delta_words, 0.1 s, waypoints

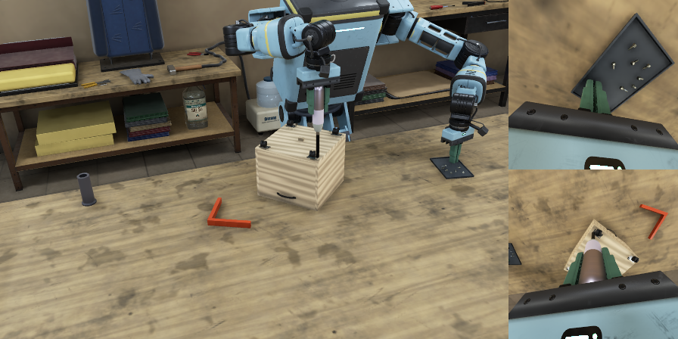R 157 533 1347, 0 100 -1, -95 0 -31, 32. L 673 847 1600, 0 100 0, -86 0 -51, 3. Base. Camera 1622, -2 47 88, 100 5 0

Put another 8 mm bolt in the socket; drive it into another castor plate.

R down 4 tipaway 0 close 32 L right 0 tipaway 0 close 3 B500499500
